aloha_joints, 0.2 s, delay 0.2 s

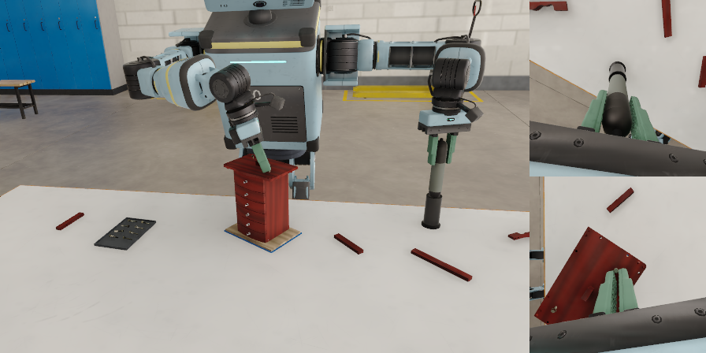R joints 113 6 -86 74 -83 77 142, 523 87 207, -6 33 -94, 97 25 3, 6. L joints 122 90 -98 111 -90 90 -139, 385 501 188, -1 -1 -100, 34 -94 0, 32. Torso joints 424. Base. Camera 1452 287 575, -90 -20 -38, -20 98 -4
[2.134, 1.568, -1.704, 1.935, -1.564, 1.569, -2.431, 0.29, 1.969, 0.097, -1.498, 1.289, -1.443, 1.341, 2.483, 0.05, 0.424, 0.000, 0.000, 0.000]

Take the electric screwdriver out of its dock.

[2.137, 1.567, -1.699, 1.936, -1.564, 1.582, -2.429, 0.00, 1.970, 0.097, -1.499, 1.293, -1.443, 1.341, 2.488, 0.17, 0.424, 0.000, 0.000, 0.000]
